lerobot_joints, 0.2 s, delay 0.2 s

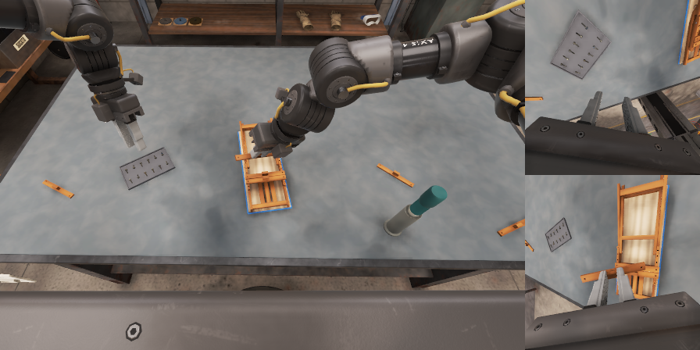R joints 93 17 -105 111 -50 -14 -21, 494 8 150, 20 43 -88, 38 -86 -34, 17. L joints 109 29 -135 83 -67 42 -72, 510 318 168, -38 -11 -92, -44 -85 28, 36. Torso joints 724. Base. Head 0 58. Camera 119 1 645, 53 0 -85, 0 -100 0
{"right_j1.pos": 93.0, "right_j2.pos": 17.0, "right_j3.pos": -104.8, "right_j4.pos": 110.5, "right_j5.pos": -50.2, "right_j6.pos": -14.3, "right_j7.pos": -21.4, "right_grip.pos": 15, "left_j1.pos": 109.2, "left_j2.pos": 29.0, "left_j3.pos": -135.1, "left_j4.pos": 83.0, "left_j5.pos": -67.0, "left_j6.pos": 41.9, "left_j7.pos": -71.8, "left_grip.pos": 33, "t1.pos": 723.6, "forward.pos": 0.0, "left.pos": 0.0, "turn_left.pos": 0.0, "pan.pos": -0.1, "tilt.pos": 58.0}

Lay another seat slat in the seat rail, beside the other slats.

{"right_j1.pos": 92.8, "right_j2.pos": 0.6, "right_j3.pos": -111.0, "right_j4.pos": 86.1, "right_j5.pos": -65.9, "right_j6.pos": 3.2, "right_j7.pos": -13.9, "right_grip.pos": 9, "left_j1.pos": 108.6, "left_j2.pos": 42.8, "left_j3.pos": -134.2, "left_j4.pos": 86.5, "left_j5.pos": -68.4, "left_j6.pos": 28.4, "left_j7.pos": -78.8, "left_grip.pos": 33, "t1.pos": 720.7, "forward.pos": 0.0, "left.pos": 0.0, "turn_left.pos": 0.0, "pan.pos": -0.1, "tilt.pos": 58.0}
